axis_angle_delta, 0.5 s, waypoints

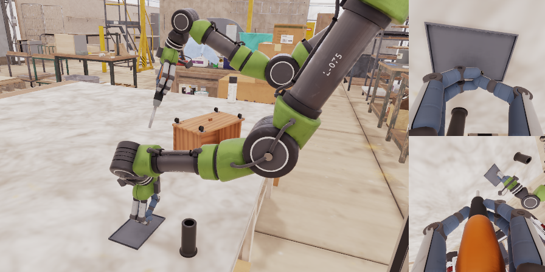R 705 21 357, -1 44 -90, -82 51 27, 20, tips 0 -18 145, 12 19 146, -12 18 146. L 566 251 32, 1 -2 -100, 19 -98 2, 0, tips 0 4 128, 12 -3 130, -12 -4 130. Base. Camera 69 776 565, 48 -80 -35, -85 -53 4

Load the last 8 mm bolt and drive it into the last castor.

right position: 0.0 0.0 0.1; gripper: 0.5; thumb: 0.0 2.0 -0.9; index: 0.0 -1.7 -0.7; middle: 0.0 -1.7 -0.7
left position: 6.6 -5.7 4.7; rotation: -0.40 -0.91 -0.06 31.0; thumb: 0.0 -0.2 -0.1; index: 0.0 0.1 -0.1; middle: 0.0 0.3 -0.1
base: 0.0 0.0 0.0
